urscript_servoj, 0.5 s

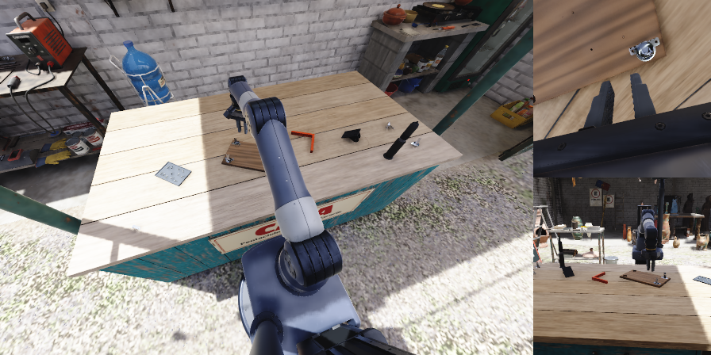R joints -2 69 29 1 82 37, 717 27 866, -1 3 -100, 59 81 1, 23. Torso joints 455. Base. Camera 10 131 1469, 54 -18 -82, -31 -95 0
servoj([-0.0316, 1.2066, 0.5074, 0.0251, 1.4336, 0.6528])
rq_move(201)
set_torso([0.455])
set_base([0.000, 0.000, 0.0000])

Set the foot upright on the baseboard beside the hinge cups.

servoj([0.1287, 1.0754, 0.7507, 0.0726, 1.3196, 0.8423])
rq_move(125)
set_base([0.000, 0.000, 0.0002])
